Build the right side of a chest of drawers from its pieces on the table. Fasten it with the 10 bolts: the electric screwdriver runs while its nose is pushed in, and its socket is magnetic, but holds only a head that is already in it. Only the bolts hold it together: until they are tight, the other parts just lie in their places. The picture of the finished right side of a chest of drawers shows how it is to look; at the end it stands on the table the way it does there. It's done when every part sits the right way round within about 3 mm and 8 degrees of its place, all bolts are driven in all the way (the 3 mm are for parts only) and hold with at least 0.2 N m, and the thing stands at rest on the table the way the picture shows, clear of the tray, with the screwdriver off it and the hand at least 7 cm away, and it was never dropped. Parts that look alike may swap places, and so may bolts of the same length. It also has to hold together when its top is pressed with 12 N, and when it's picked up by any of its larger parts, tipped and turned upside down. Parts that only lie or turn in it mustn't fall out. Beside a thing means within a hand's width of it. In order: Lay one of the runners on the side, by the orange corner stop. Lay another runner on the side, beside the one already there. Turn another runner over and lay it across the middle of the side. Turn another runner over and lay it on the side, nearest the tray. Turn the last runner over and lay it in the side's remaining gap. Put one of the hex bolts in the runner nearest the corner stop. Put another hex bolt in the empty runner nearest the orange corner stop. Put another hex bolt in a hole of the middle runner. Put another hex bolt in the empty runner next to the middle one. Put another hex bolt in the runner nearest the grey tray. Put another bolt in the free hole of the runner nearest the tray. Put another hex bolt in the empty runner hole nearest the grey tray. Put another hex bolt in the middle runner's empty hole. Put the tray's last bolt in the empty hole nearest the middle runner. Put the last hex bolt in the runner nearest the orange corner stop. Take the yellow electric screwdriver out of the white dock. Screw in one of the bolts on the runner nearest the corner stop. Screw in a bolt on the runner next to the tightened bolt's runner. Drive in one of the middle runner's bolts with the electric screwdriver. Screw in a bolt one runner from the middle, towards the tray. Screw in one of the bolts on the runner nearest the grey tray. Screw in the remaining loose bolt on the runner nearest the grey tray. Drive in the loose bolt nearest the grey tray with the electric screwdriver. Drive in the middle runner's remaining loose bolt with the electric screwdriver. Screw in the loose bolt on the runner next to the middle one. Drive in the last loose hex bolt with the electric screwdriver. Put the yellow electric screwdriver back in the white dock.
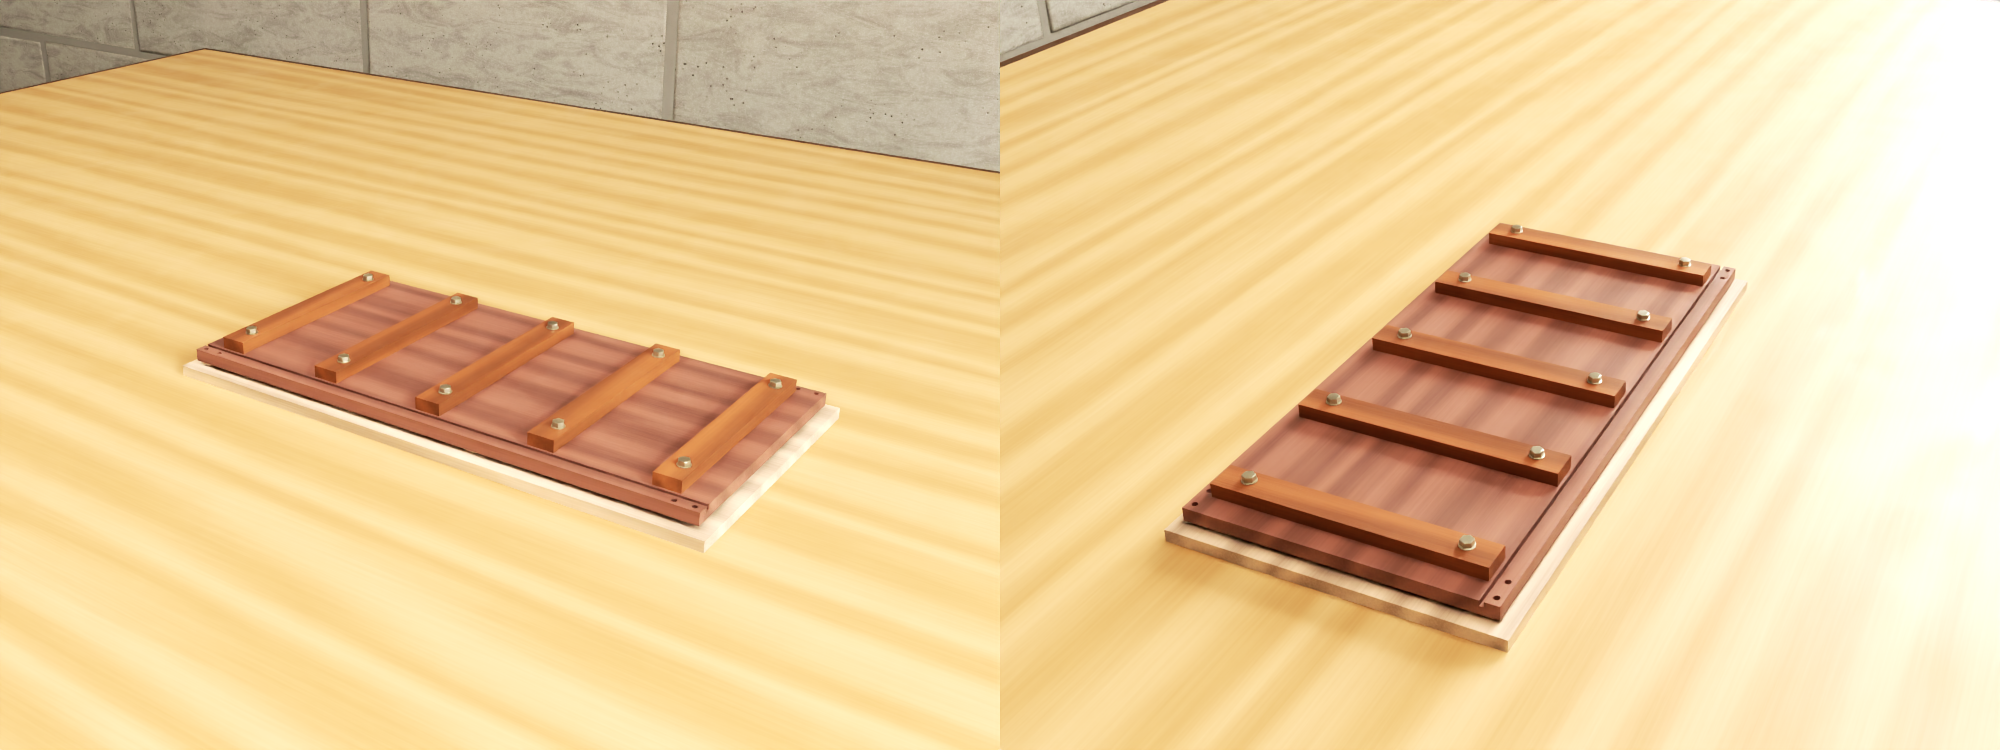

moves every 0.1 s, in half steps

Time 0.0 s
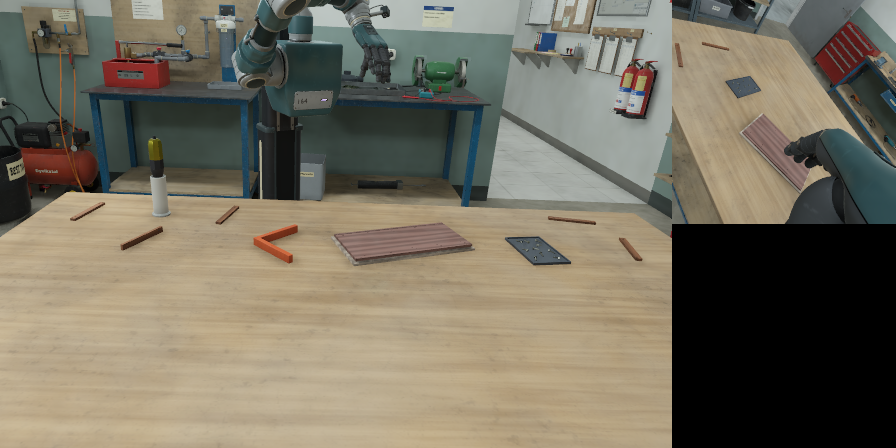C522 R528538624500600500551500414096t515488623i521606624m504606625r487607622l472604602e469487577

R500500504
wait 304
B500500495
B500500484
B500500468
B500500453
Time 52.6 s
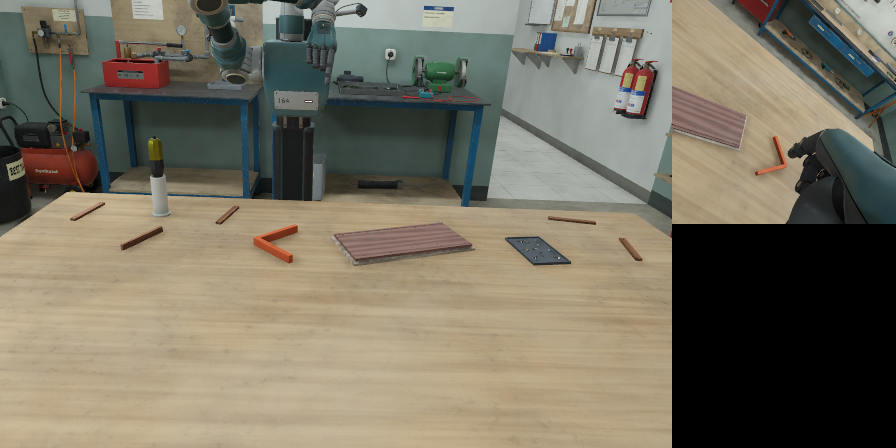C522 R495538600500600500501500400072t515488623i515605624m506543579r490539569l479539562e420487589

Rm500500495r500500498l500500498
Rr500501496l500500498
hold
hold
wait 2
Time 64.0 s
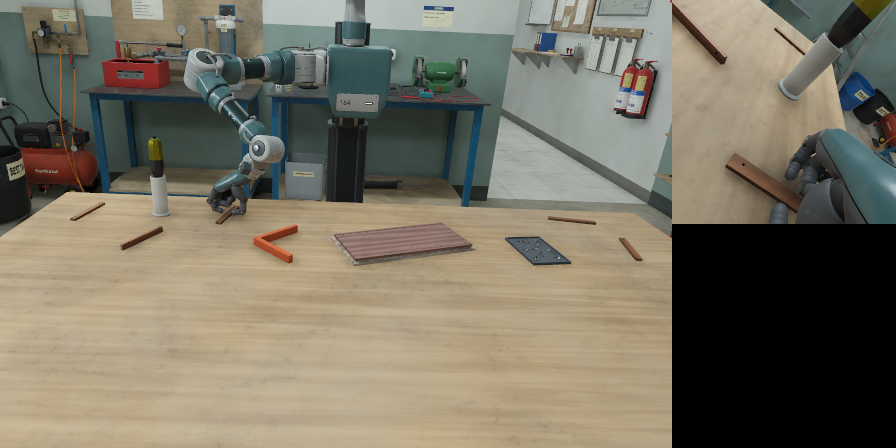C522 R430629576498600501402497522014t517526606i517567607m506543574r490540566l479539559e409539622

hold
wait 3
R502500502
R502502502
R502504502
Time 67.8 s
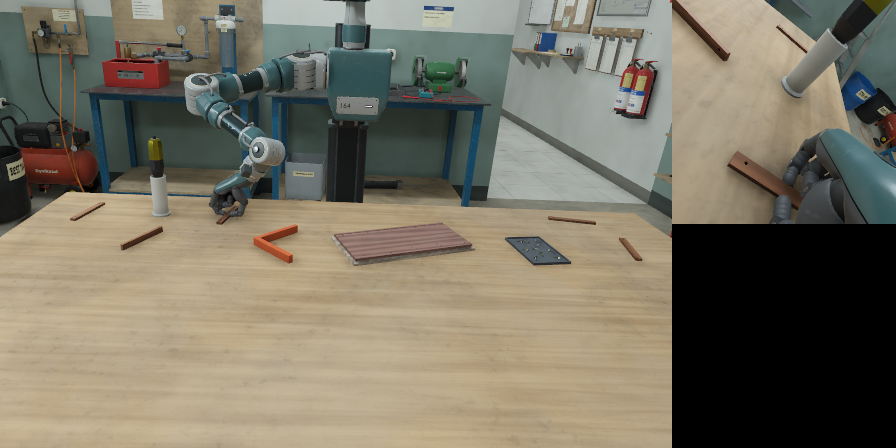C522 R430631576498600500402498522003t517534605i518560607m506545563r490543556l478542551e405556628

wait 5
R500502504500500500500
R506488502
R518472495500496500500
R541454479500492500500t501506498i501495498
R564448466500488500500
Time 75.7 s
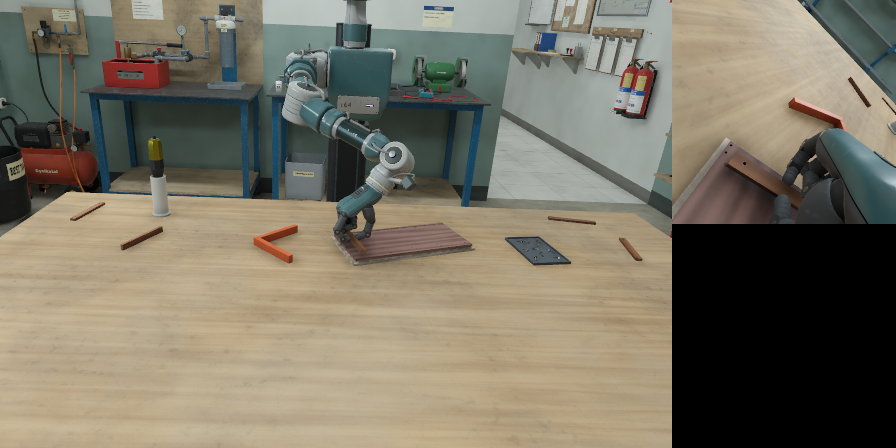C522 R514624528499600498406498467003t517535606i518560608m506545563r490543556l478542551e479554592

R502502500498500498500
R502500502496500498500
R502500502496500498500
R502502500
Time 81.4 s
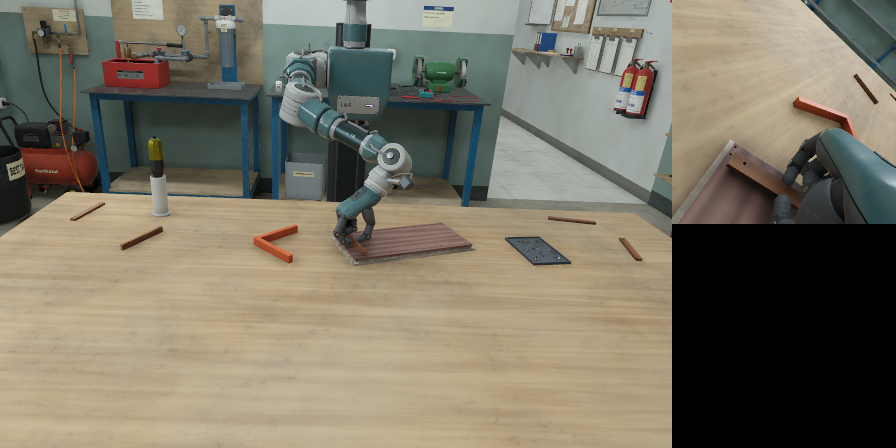C522 R514625527502600495406500467003t517535606i518560608m506545563r490543556l478542551e478554592

hold
R500502502
R500502502
R500504502
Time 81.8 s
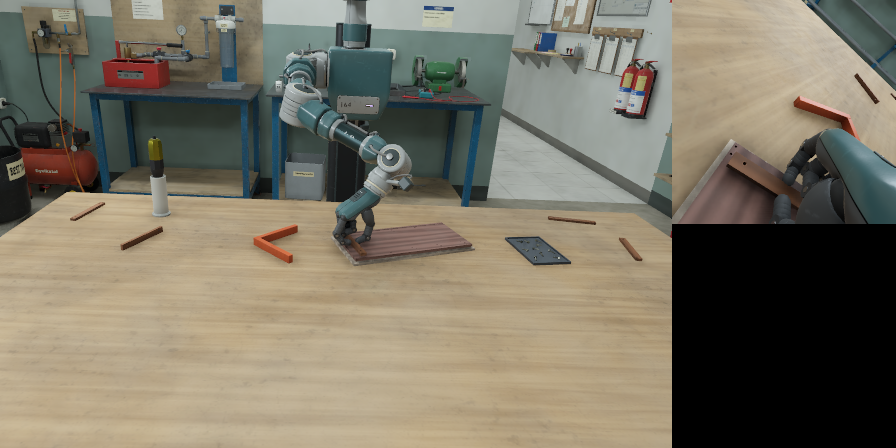C522 R514626527502600495406500467003t517535606i518560608m506545563r490543556l478542551e478555592

Rt500504498
R500502504502500502500t500502499i500497499
Rt500499500i500501500
R502500502500500500500
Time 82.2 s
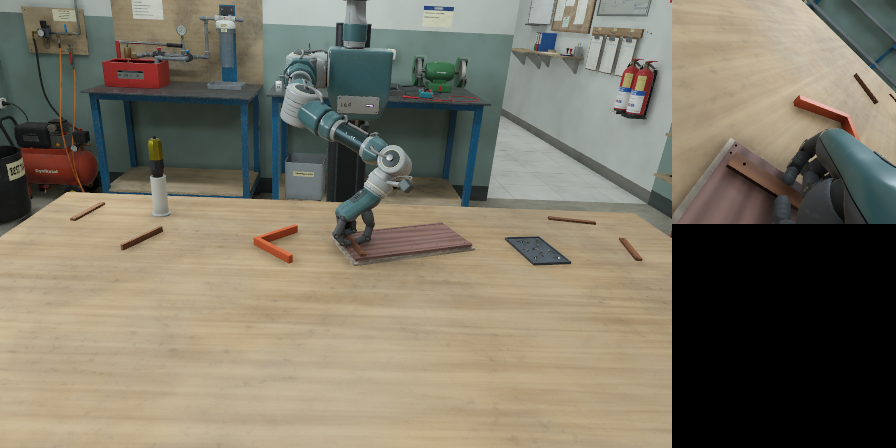C522 R514626527501600496406499467004t517534606i518560608m506545563r490543556l478542551e478555593

R502500502t500498500i500502500
Rt500497501i500503500
Rt500495500i499505500m500499505r500498504l500499503
Rt500495500m500499506r500498505l500498504
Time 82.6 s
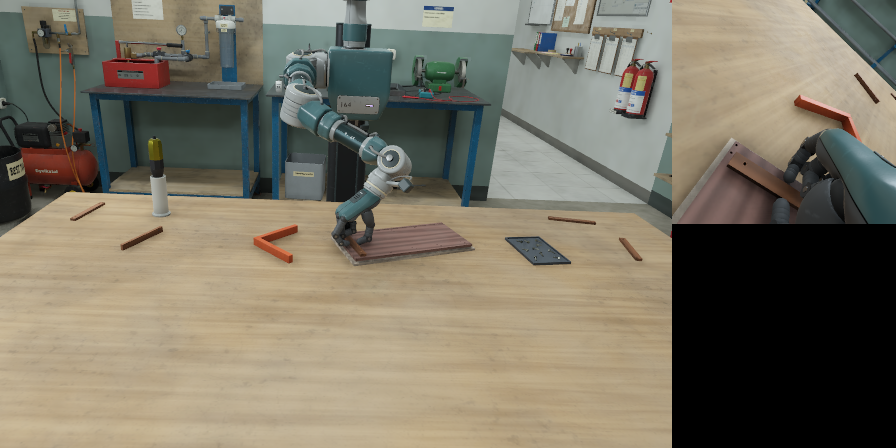C522 R514627527502600495406500467009t517530606i518564608m506544565r490542558l478541552e478555593

Rm500500507r500499505l500499504
Rm500500506r500499506l500499505
Ri500501500m500500505r501499505l500499504
Rm500500504l500499504
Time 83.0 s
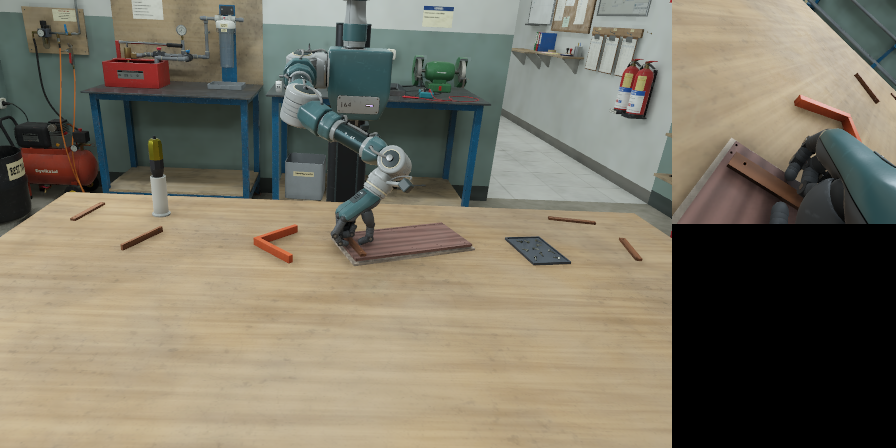C522 R514627527502600495406500467013t517527606i517566608m506544573r490540565l478539558e478555593

R500498502r500500502
Rm500500501
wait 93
R502490504
R502476504
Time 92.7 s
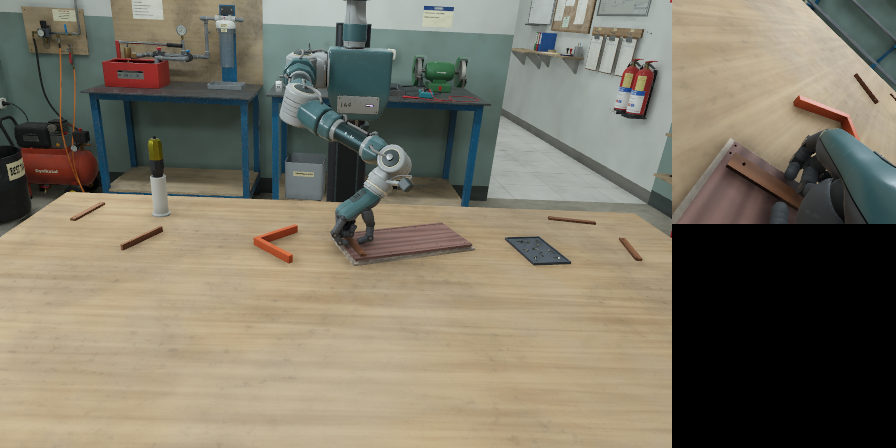C522 R514625528501600495406500467013t517527606i517567608m506544574r490540566l478539560e478555593

R502454502
R500436500
R500424500
R500422500
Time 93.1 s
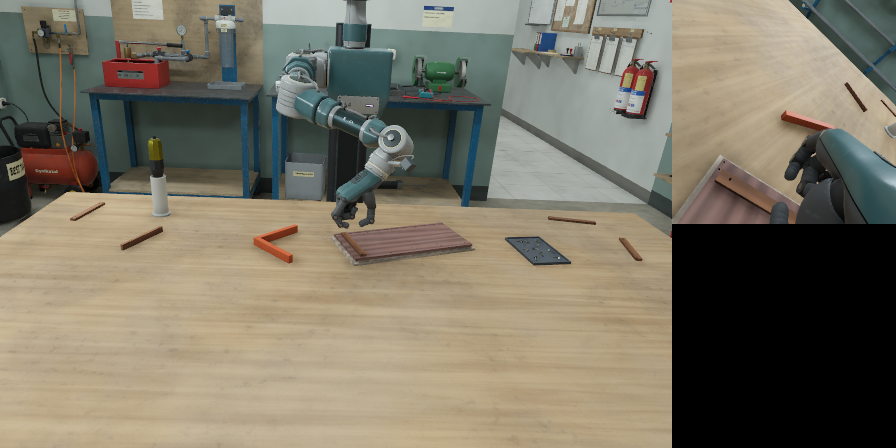C522 R514615527502600495406500467013t517527606i517567608m506544574r490540566l478539560e475549592

R502432500e500460498
R502448500
R502468502
R500488502
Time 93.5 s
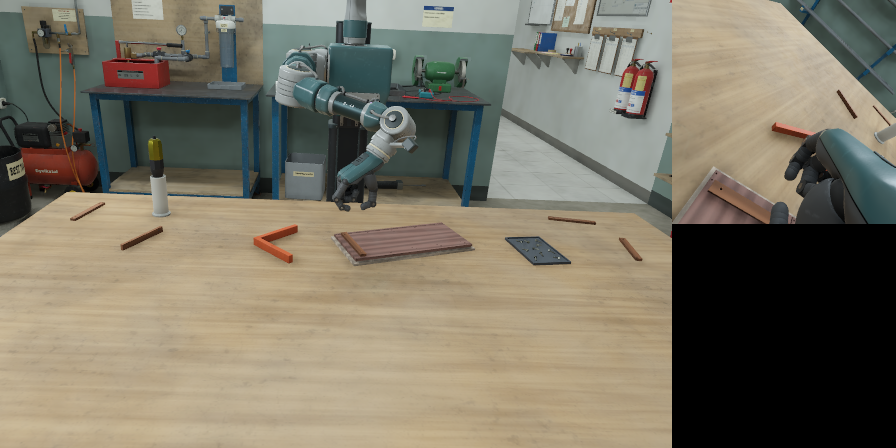C522 R514604527502600495406500467013t517527606i517567608m506544574r490540566l478539560e474543591

hold
hold
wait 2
B505504500
B516511501
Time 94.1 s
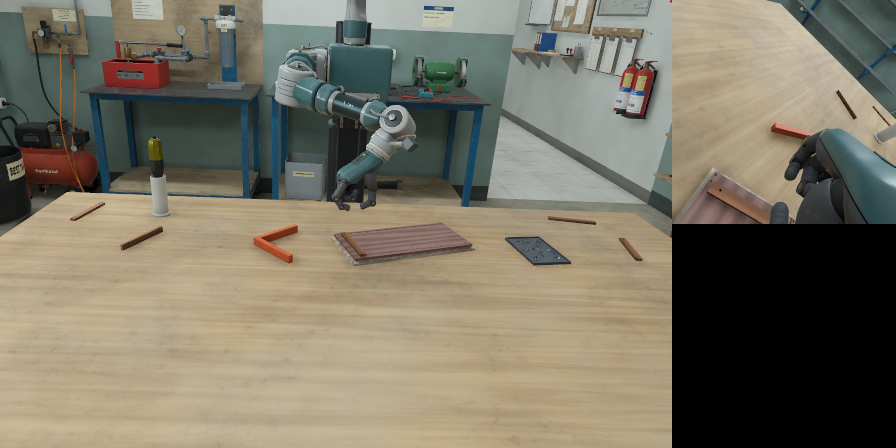C522 R514603527502600495406500467013t517527606i517567608m506544574r490540566l478539560e475542591

B528519501
B536525501
B537526501
B531521501
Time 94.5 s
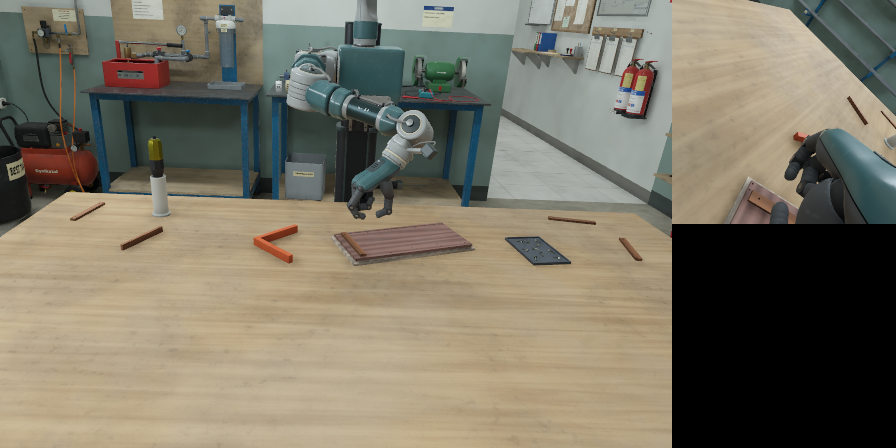C522 R524604513501600495406500467013t517527606i517567608m506544574r490540566l478539560e484543578

B518512501
hold
hold
hold
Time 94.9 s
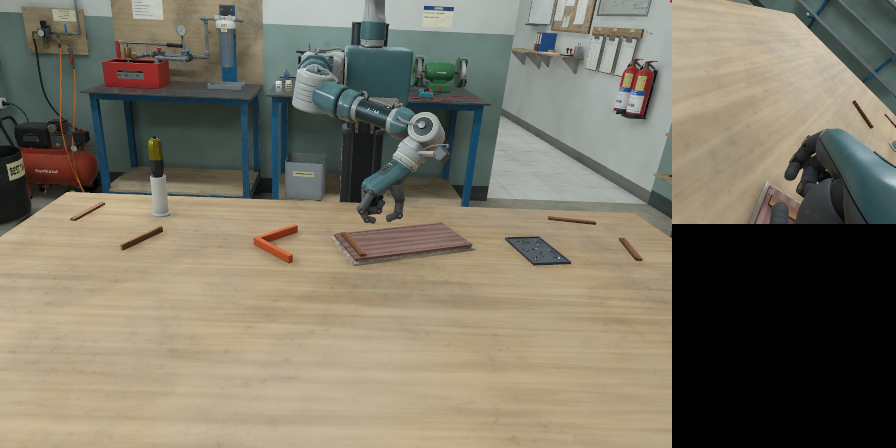C522 R527603509501600495406500467013t517527606i517567608m506544574r490540566l478539560e486542573

hold
hold
hold
hold
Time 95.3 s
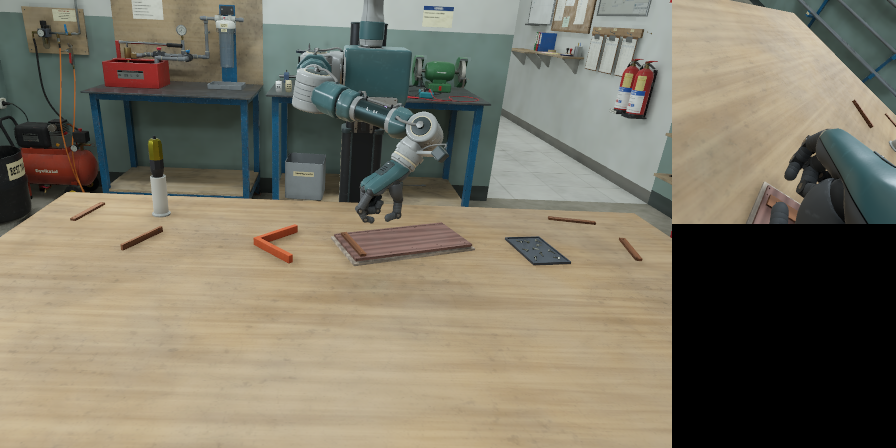C522 R526604509502600495406500467013t517527606i517567608m506544574r490540566l478539560e487542574

hold
hold
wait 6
R496496504
R482484505500504500500
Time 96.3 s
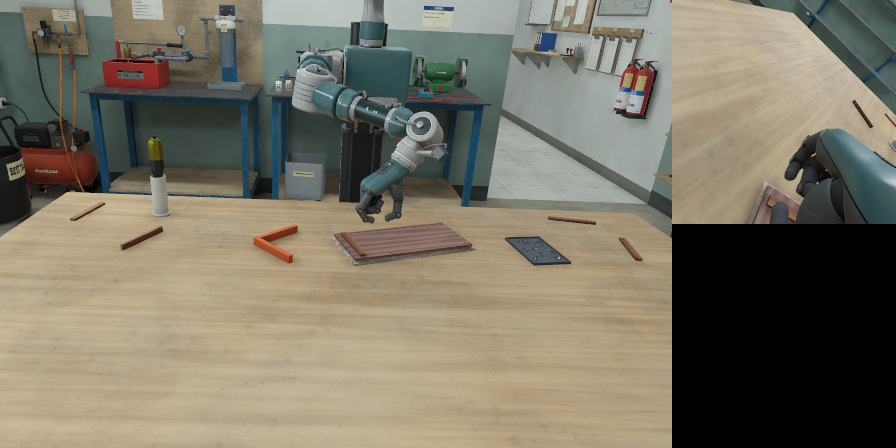C522 R526603509502600495406500466013t517527606i517567608m506544574r490540566l478539560e486542574

R460472509500508500500
R431472515500512500500
R405480520500514502500
R391488519502518502500e415490512
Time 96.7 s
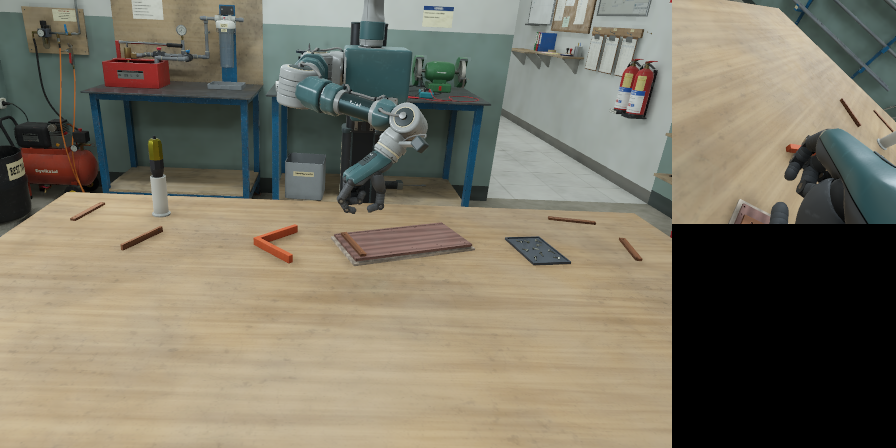C522 R513599512501600495404499473013t517527606i517567608m506544574r490540566l478539560e475540574

R391494517502518500500t500499500i500501500
R391500519502518500500
R391502521502518502500t500498500i500502500
R393504521502520502500e430498527
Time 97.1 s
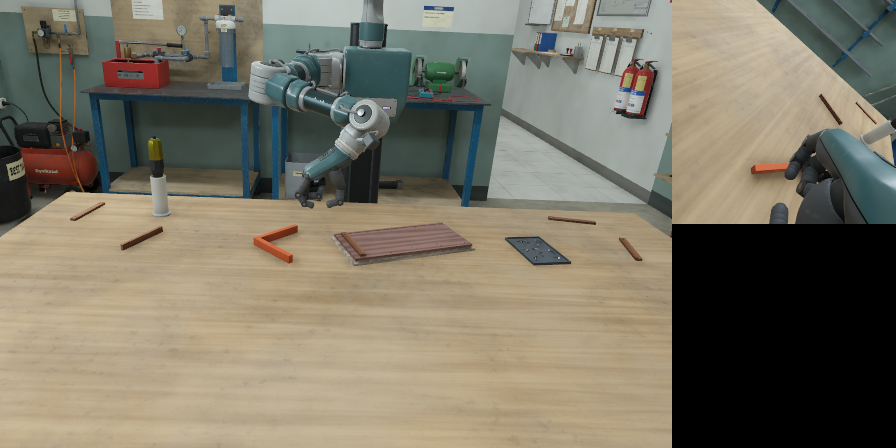C522 R491599515500600496401500486015t517526606i517568608m506544574r490540566l478539560e457540579

R395506521502518502500t499498500i499502500
R393508521502518502500
R389510523502518502500t500498500i500502500
R387506520500520500500t500499500i500501500e438500536
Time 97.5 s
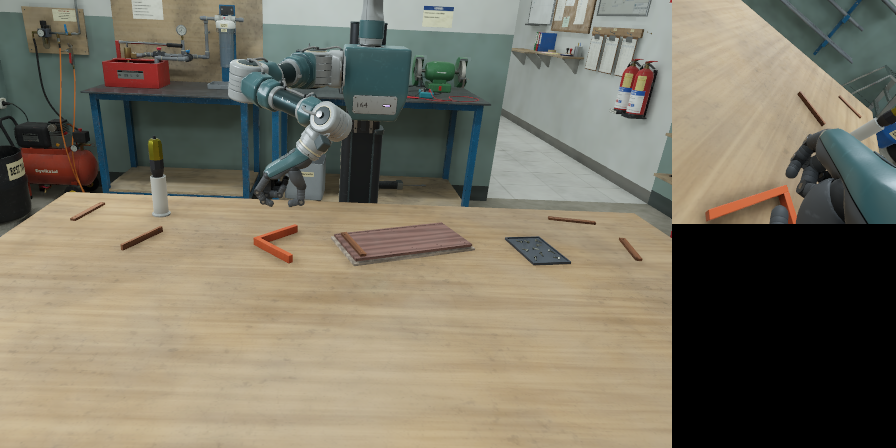C522 R469600519499600497400499499018t517524606i517570608m506544574r490540566l478539560e444540585

R389506519500518500500t500498500i500501500
R389508519500518500500
R391512519502518502500t500498500i500502500
R391514521502518502500e460504533
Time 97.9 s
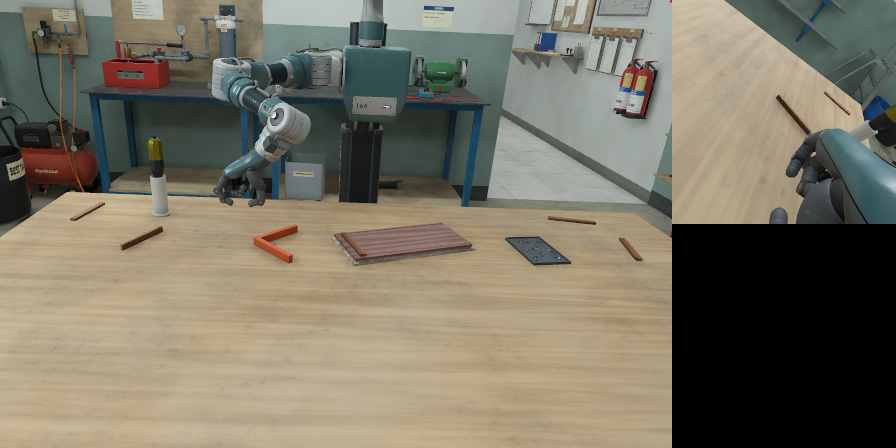C522 R446602522499600498401499512020t517522606i517571608m506544574r490540566l478539560e432540593

R391516521502518502500
R389518521500518502500
R391524519500518500500
R395526519500518500500e481508519
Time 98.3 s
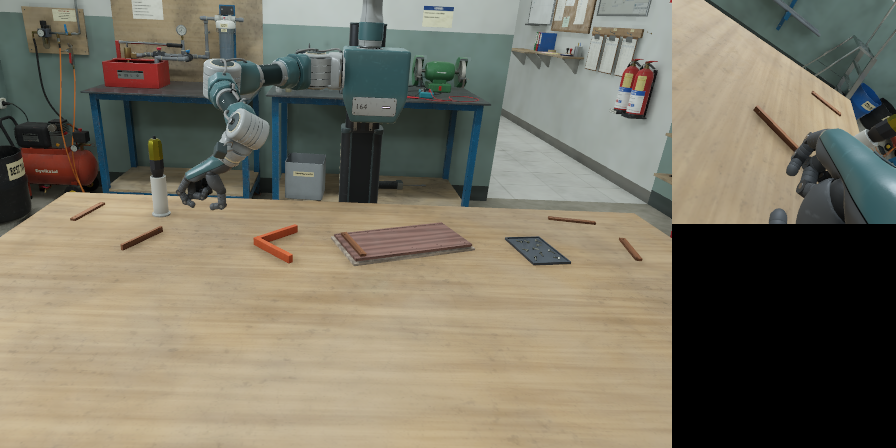C522 R423607526498600499403499524022t517521606i517572608m506544574r490540566l478539560e425542599

R395526519502518500500
R395526519500518502500
R397534521500518502500
R403538519500516502500
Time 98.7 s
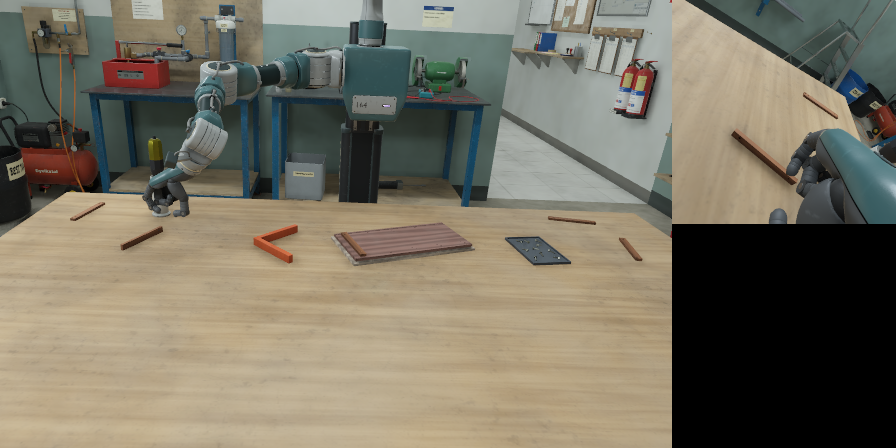C522 R402613529498600500407498536022t517521606i517572608m506544574r490540566l478539560e423544602

R415542518500514502500
R441538512500510502500
R466530508500506500500
R488516503
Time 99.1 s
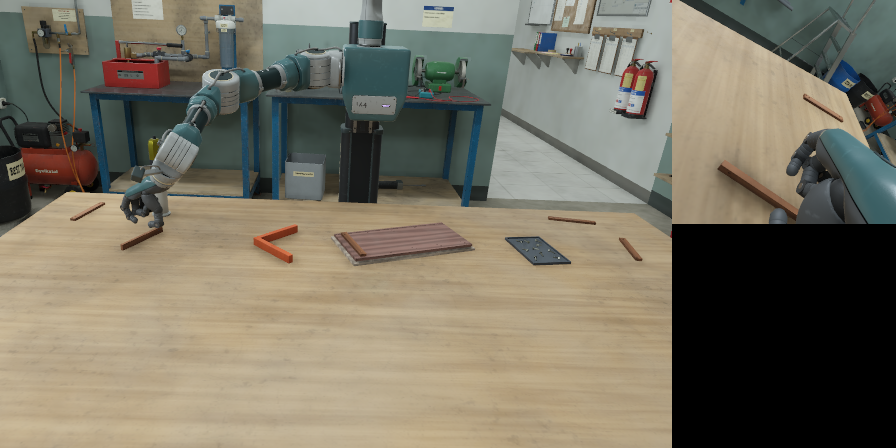C522 R388621532499600501410498543022t517521606i517572608m506544574r490540566l478539560e425549600

hold
hold
hold
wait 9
R502498504
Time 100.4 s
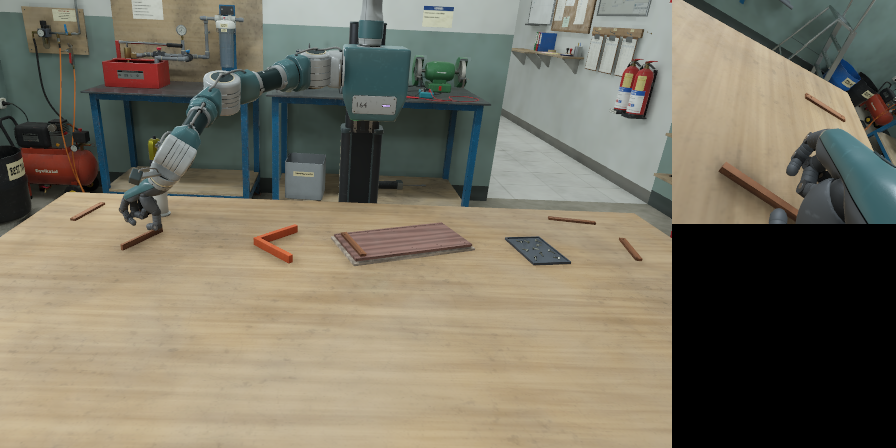C522 R388622532498600501410498543022t517521606i517572608m506544574r490540566l478539560e426550600

R492508507
R483518509500502502500
R485526509
R492524507
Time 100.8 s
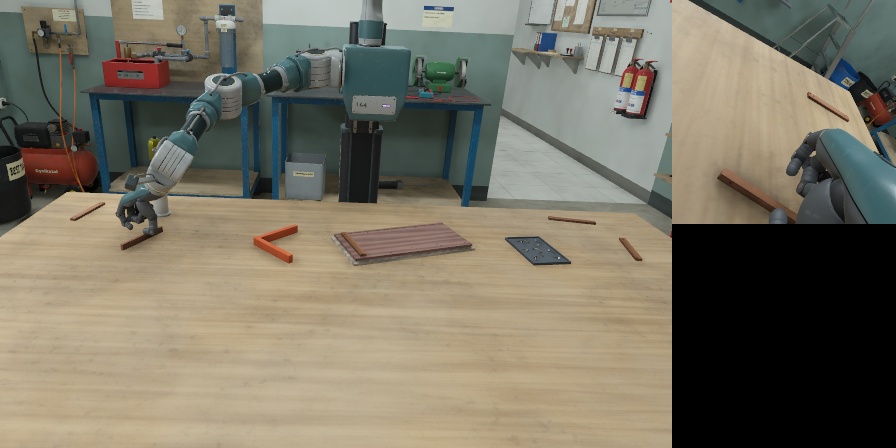C522 R385626532498600501410497544022t517521606i517572608m506544574r490540566l478539560e427552599

R495518508
R493508509
R489500511
R489498509
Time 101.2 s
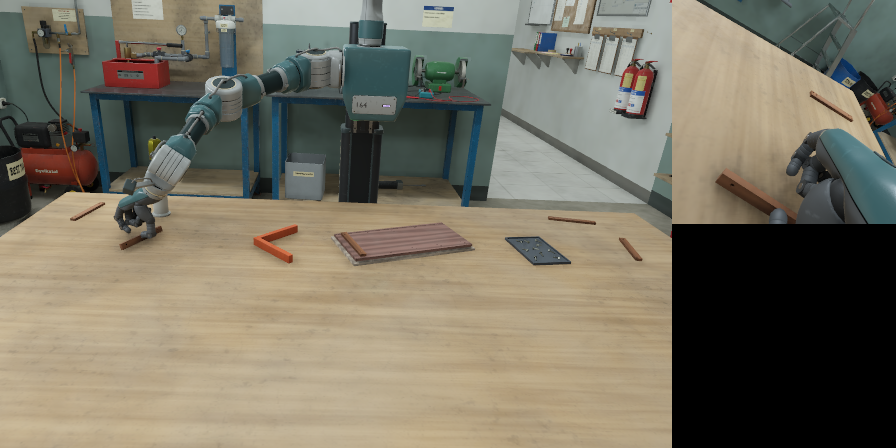C522 R383628534498600501410497544022t517521606i517572608m506544574r490540566l478539560e427553599

R494492506t500503500i500497499r500500499l501500499
R502484502t500506499i500494498m500500497r500500497l501500498
R510476497t501511497i502489496l501500497
R516474495t501516495i502485494m500500497r500500497
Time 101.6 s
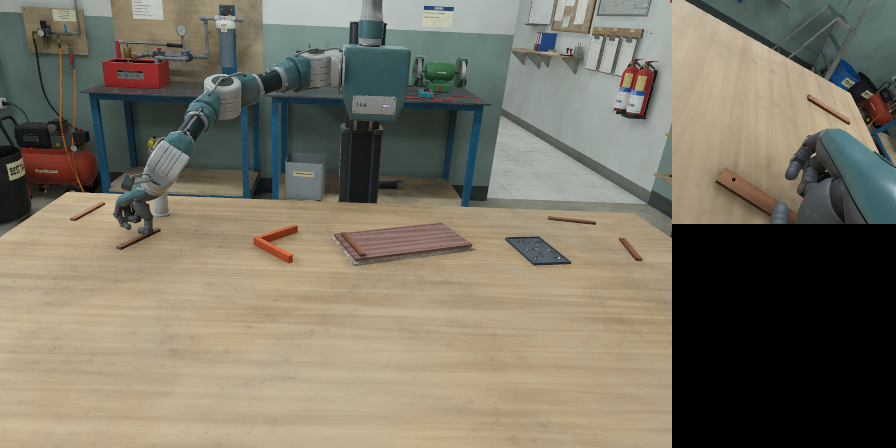C522 R383625533498600501410497544010t517529605i518564605m506544571r490540563l479539557e426552600

R514482497t501511496i502490496m500500497r500500497l501500497
Rt499493503i498508504m500500502r500500502l500500502
R502498504m500500502r500500502l500500502
hold
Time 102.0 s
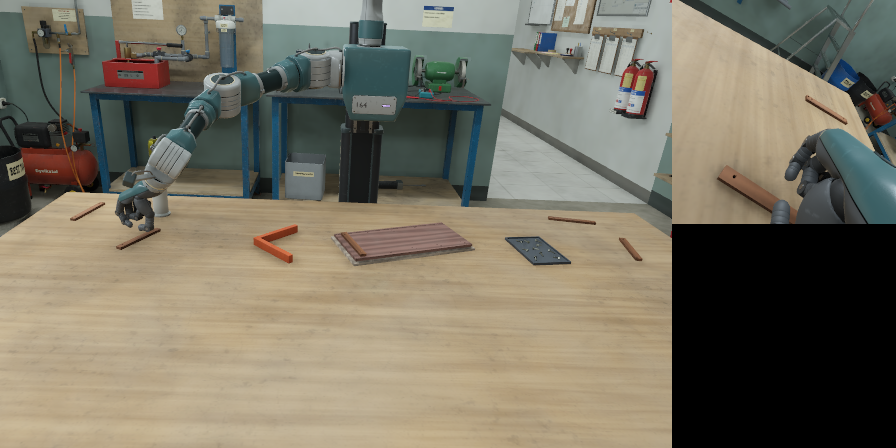C522 R384623533498600501410497544014t517527606i517568607m506544572r490540564l479539558e426551600

Rt500495501m500500502r500500502l500500502
Rm500500502
hold
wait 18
R504502504t500502499i500498499e506498494
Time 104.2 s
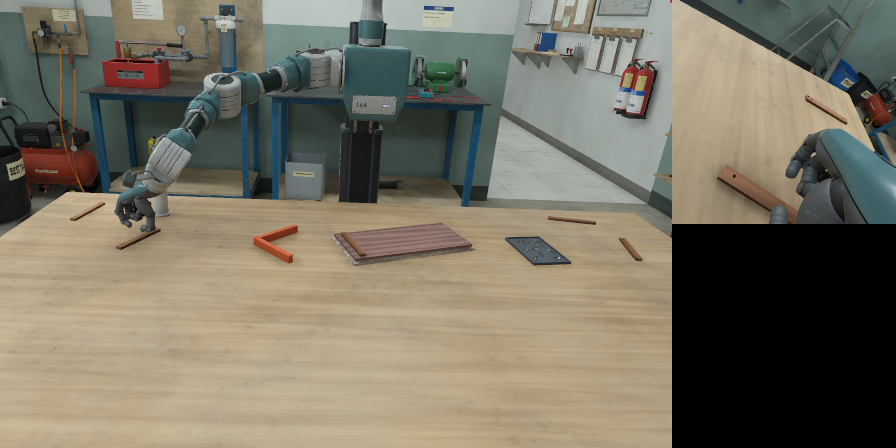C522 R384624533498600501410497544017t517524606i517570608m506544574r490540566l479539560e426551600

R508508503t500504499i501496499m500500498r500501498l500500498
R510514501t500507498i501493497m500500497r500500497l500500497
R510518501500500498500t501510497i502490496m500500497r500500497l501500497
R506518502t500498501i500502501m500500502r500500502l500500502
